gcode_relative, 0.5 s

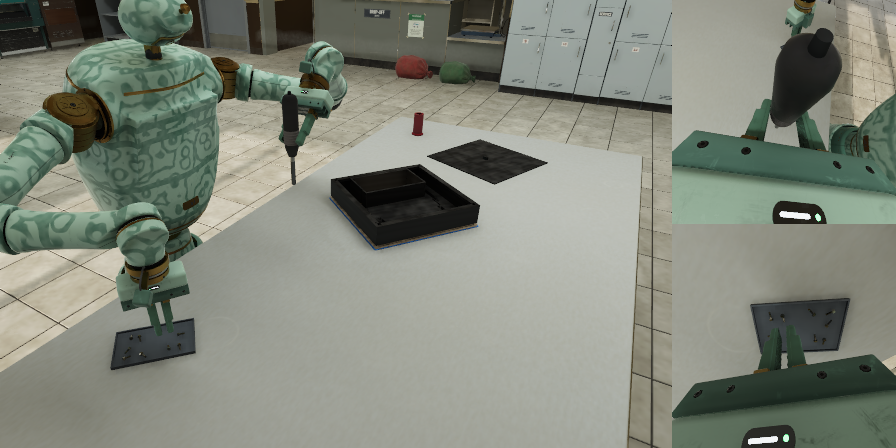R 487 -398 813, 0 0 -100, -56 -83 0, 9. L 501 22 1050, 2 -74 -67, -100 -1 -2, 36. Base. Camera 1088 -805 1407, -43 75 -50, 87 50 0

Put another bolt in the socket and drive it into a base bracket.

T1 G91 G1 X0.0 Y0.6 Z-3.4 A-0.2 B-0.1 C1.7 S9.6
T2 G91 G1 X-1.7 Y-2.7 Z1.0 A0.0 B0.0 C0.0 S25.8
